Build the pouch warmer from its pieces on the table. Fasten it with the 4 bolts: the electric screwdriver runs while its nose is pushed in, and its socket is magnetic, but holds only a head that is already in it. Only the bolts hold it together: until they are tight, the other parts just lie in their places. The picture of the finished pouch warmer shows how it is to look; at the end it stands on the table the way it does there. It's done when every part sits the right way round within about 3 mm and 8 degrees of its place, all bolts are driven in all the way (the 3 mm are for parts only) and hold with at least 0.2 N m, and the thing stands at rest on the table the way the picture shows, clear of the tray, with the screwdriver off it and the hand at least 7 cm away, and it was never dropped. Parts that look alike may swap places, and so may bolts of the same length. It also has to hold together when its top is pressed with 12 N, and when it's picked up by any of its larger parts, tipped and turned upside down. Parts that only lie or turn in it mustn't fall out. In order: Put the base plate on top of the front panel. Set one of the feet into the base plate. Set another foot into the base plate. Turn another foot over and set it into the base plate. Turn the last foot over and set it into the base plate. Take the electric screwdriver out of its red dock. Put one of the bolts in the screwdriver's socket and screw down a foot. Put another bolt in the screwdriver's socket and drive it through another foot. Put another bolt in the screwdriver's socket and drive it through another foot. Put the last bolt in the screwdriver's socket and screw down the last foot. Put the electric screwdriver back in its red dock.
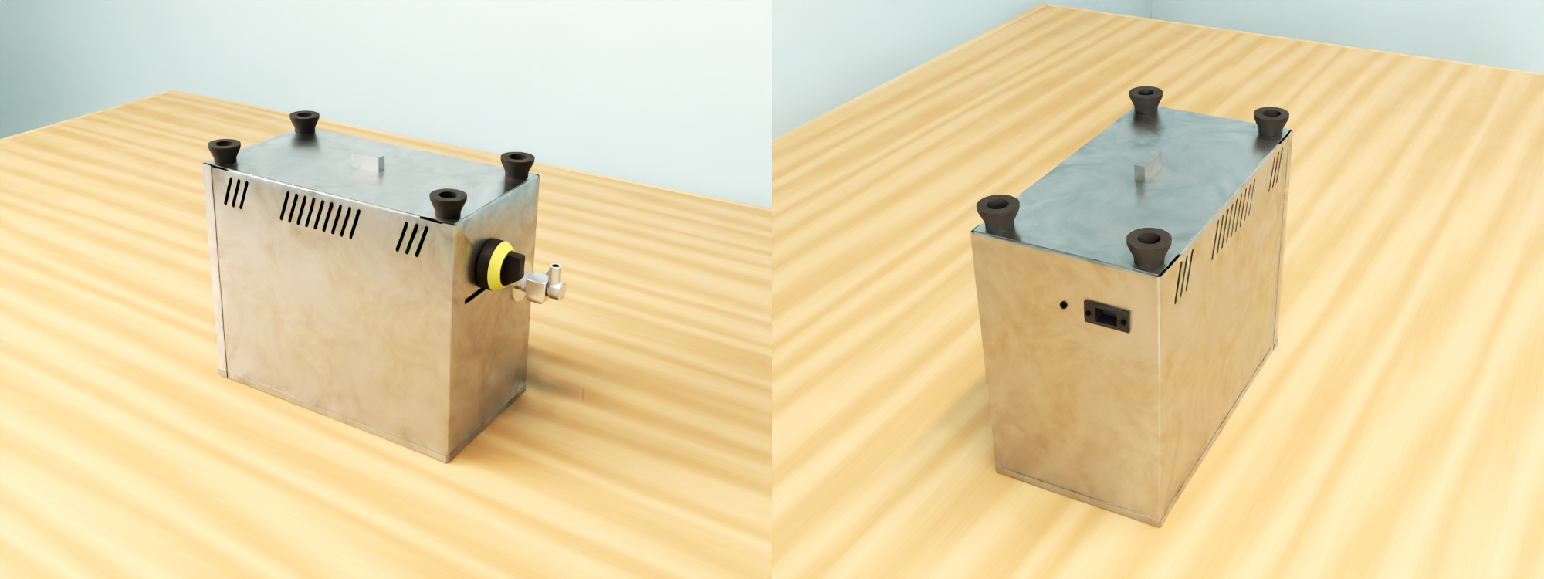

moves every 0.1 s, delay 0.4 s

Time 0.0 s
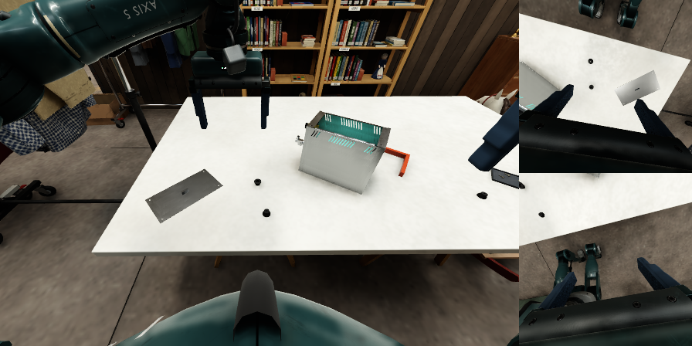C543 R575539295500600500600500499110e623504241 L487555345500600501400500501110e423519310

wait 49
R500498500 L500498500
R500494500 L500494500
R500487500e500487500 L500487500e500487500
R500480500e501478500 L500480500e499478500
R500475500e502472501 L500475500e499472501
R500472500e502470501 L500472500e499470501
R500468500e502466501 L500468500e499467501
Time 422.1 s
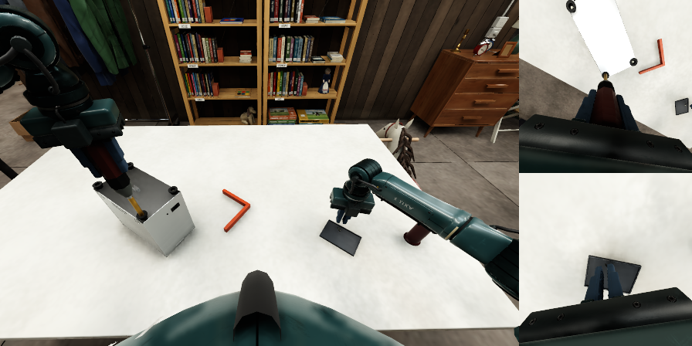C543 R567645346500600500597500477009e604582281 L427568326499600500595501532033e374536278

L500503500
L500504500
hold
L500504500
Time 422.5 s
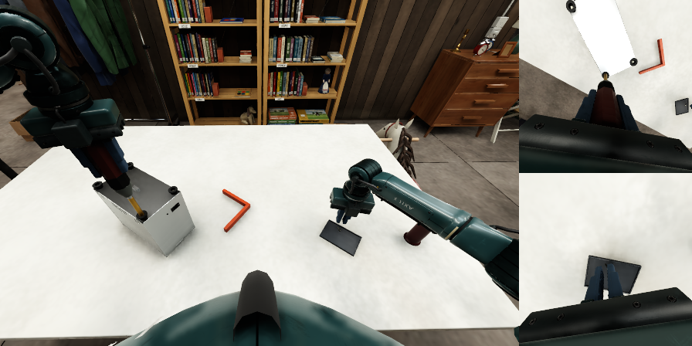C543 R567645346500600500597500477009e604582281 L427568326499600500595501532033e374536278

hold
L500504500
hold
L500504500
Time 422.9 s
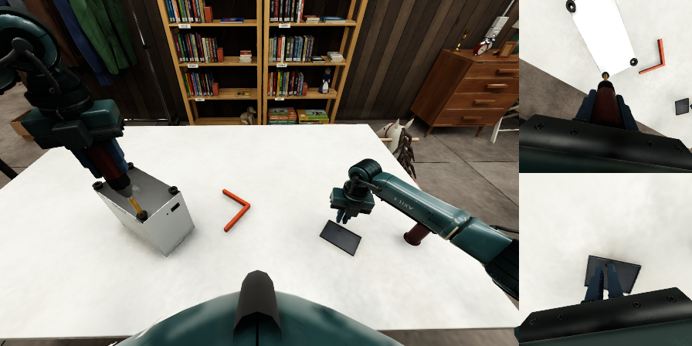C543 R567645346500600500597500477009e604582281 L427569326499600500595501532033e374536278

L500505500
hold
hold
hold
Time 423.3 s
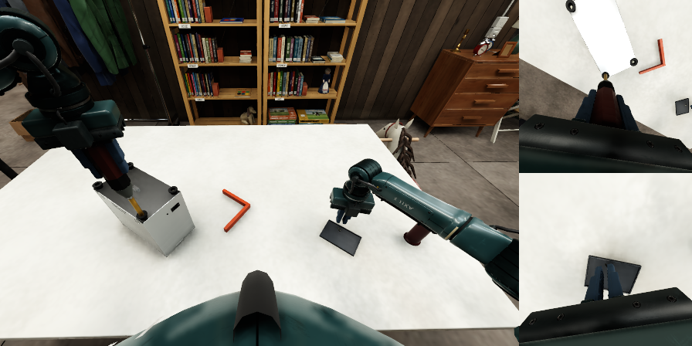C543 R567645346500600500597500477009e604582281 L427569326499600500595501532033e374536278

hold
hold
L500505500
hold
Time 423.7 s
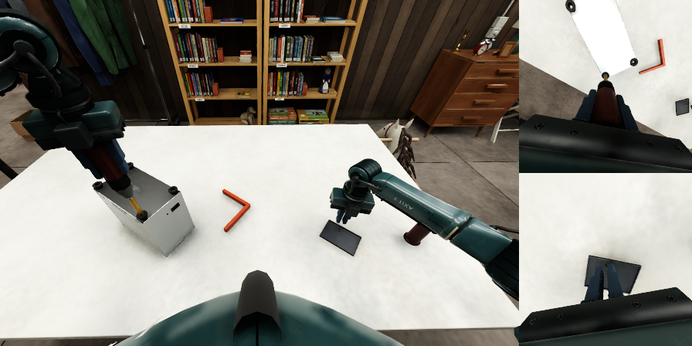C543 R567645346500600500597500477009e604582281 L427569326499600500595501532033e374537278

hold
hold
hold
Le502520504
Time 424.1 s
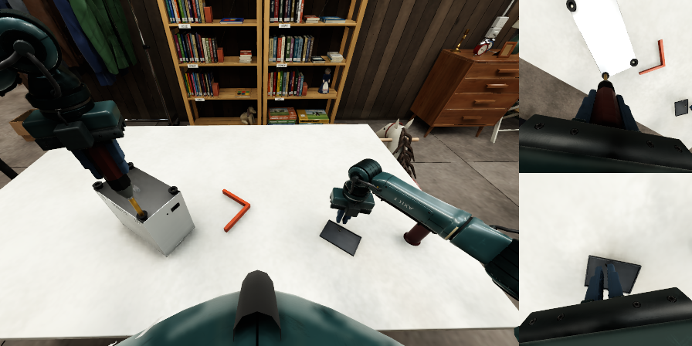C543 R567645346500600500597500477009e604582281 L427569326499600500594501533033e374537278

Re500500500
Le500511501
Re499495500
Le499506499
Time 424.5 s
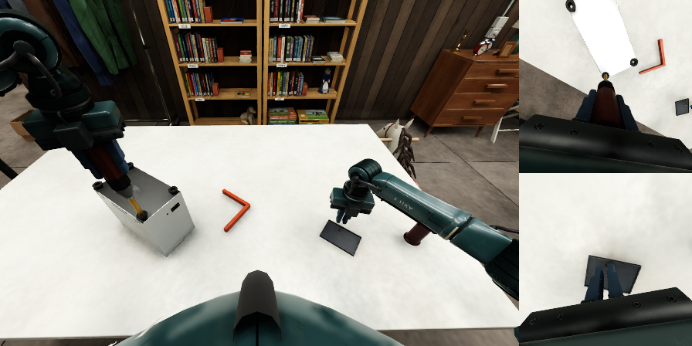C543 R567644346500600500597500477009e604582281 L427568326499600500595501532033e374538279

hold
hold
hold
hold
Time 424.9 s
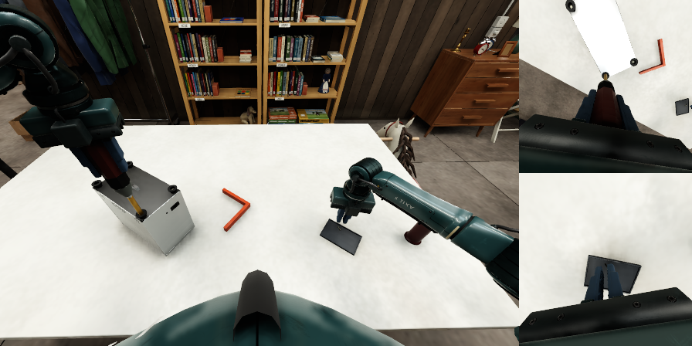C543 R567644346500600500597500477009e604582281 L427569326499600500595501532033e375540280

L500503501
L500500501
L500495500e499494499
Re500500500 L500490500e499488498
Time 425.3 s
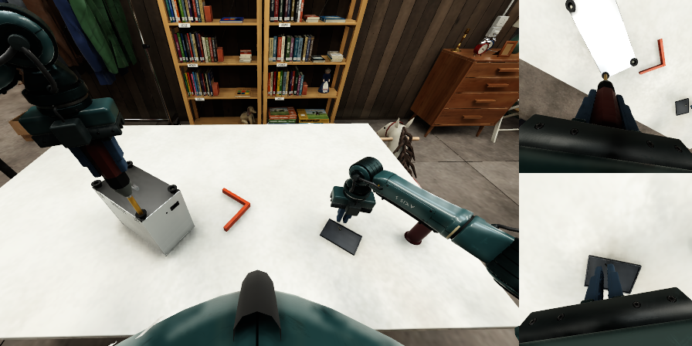C543 R567643346500600500597500477009e604582281 L427568326499600500595501532033e375540280

L500485500e500485498
L500479500e501485499
L501479500
L500487500e500490499
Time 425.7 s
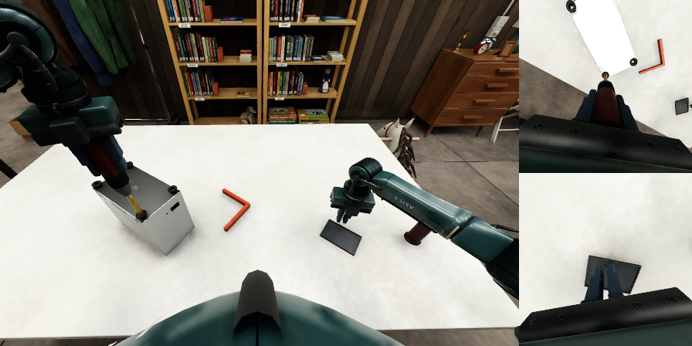C543 R567644346500600500597500477009e604582281 L427567326499600499595501532033e375538279

L500495500
hold
hold
hold
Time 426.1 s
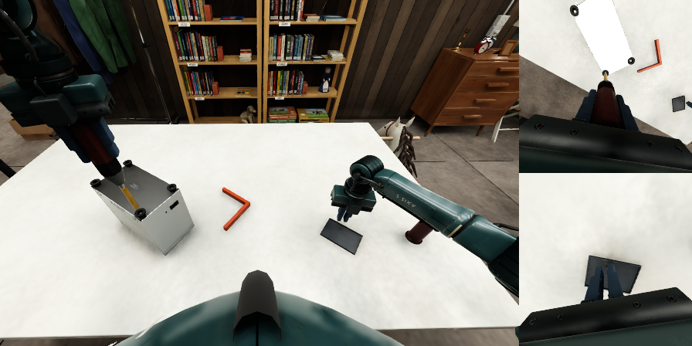C543 R567642346500600500597500477009e605581281 L427558326499600499595501532033e376531280

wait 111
R500501500502499500500
R500502500505499499500
R500503499507498499500
R499503499508497499500
R500503499509497499500
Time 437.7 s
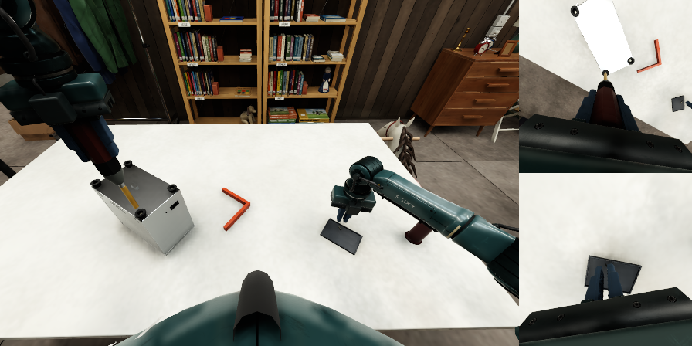C543 R567643346500600500597500477009e605582281 L427559326499600499595501532033e376531279

R500503500510498499500
R500503500510498499500
R499502500510497498500
R499502499510497498500
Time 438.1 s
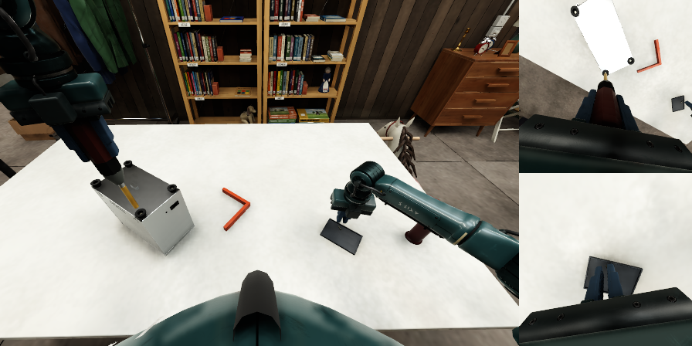C543 R567644346502599510598500481009e608582277 L427559326499600499595501532033e376531279

R500502499510498499500
R500503499509498499500
R499503500509497498500
R499504499508497498500
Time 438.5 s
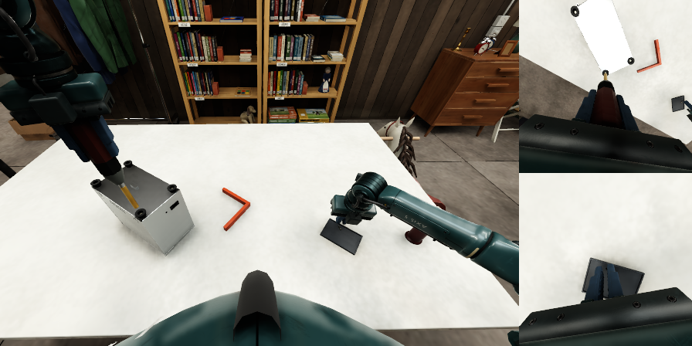C543 R566645346503597525599501484009e611582272 L427559326499600499595501532033e376531279

R500507499506498499500
R500508500504499500500
hold
R500501500
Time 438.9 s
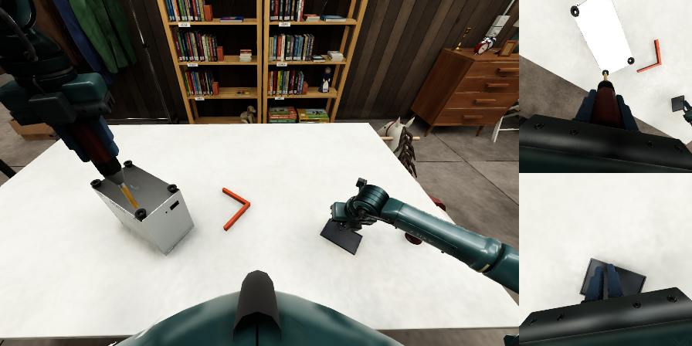C543 R566646346504593537599500488009e613583268 L427559326499600499595501532033e376531279

hold
hold
hold
hold
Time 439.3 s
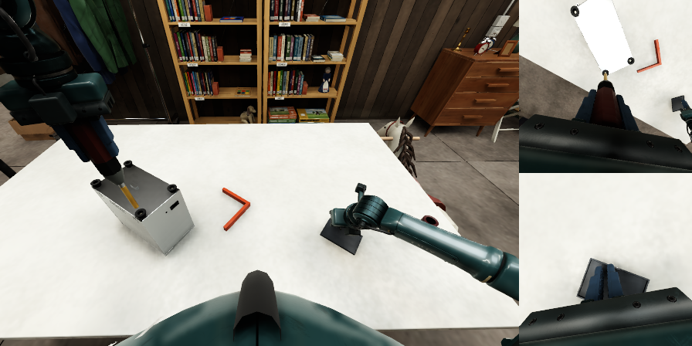C543 R566648346504591542599500489009e613583267 L427559326499600499595501532033e376531279

hold
R500501500
R500502500
R500503500
R500503500
R500503500
R501503500
R501503499
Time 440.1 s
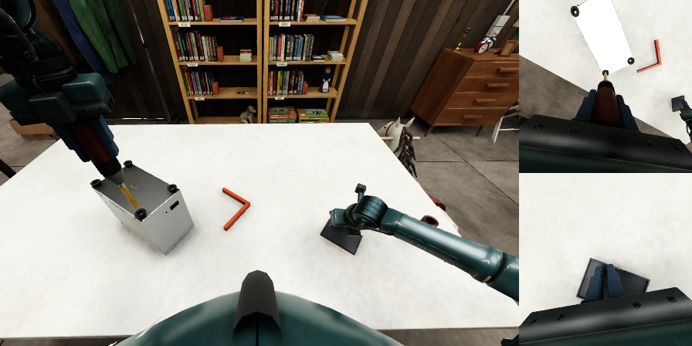C543 R566649346504591542599500489009e613584267 L427559326499600499595501532033e376531279

R500503499
R500504499
R500500500
hold
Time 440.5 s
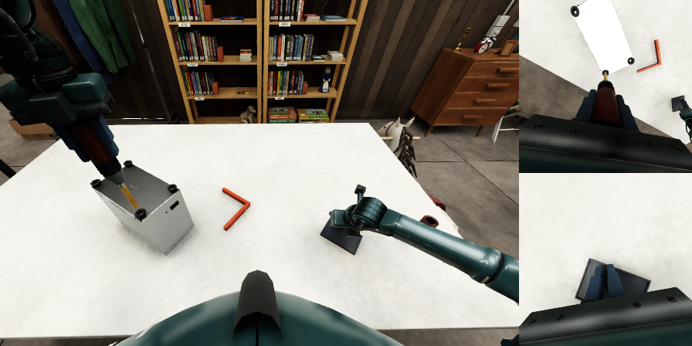C543 R566650346504591542599500489009e612584267 L427559326499600499595501532033e376531279

hold
R500500500
hold
hold
hold
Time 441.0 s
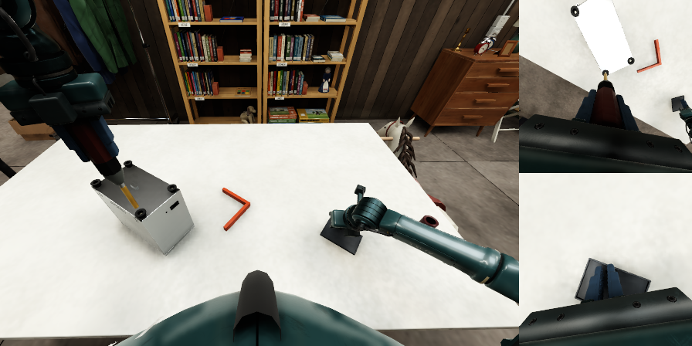C543 R566650346504591542599500489009e612584267 L427559326499600499595501532033e376531279

hold
hold
R500500500500500500491
hold
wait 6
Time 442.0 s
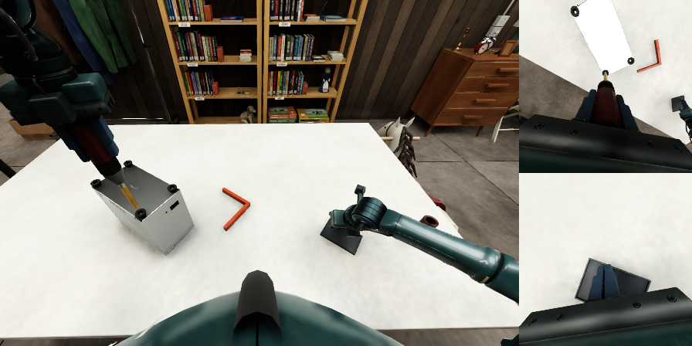C543 R566650346504591542599500489002e612584267 L427559326499600499595501532033e376531279

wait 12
R500498499 L502498500
R499489499500501501500 L509493500e504493505
R496479499499503503500 L519488501e509484509
R485474497496507509500 L534489502e515477515
R473475494492513516500 L545495503
R465478492490517521500 L551498503
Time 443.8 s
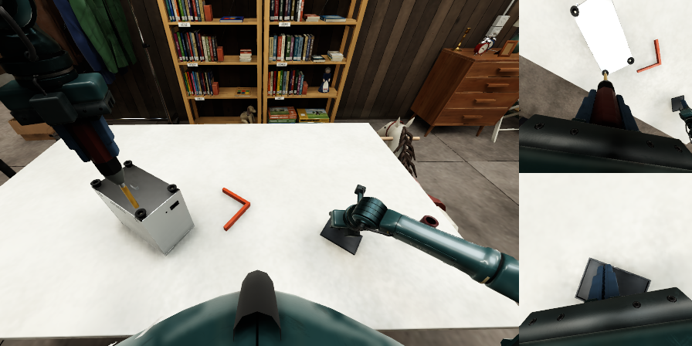C543 R566649345504591542599501489002e613583267 L428558326499600499595501532033e376530280

R462482490489519524500 L552499503e530487529
R460482489489519524500 L552498503
R460481489488519524500 L552498503
R460481490486519523500 L552499502
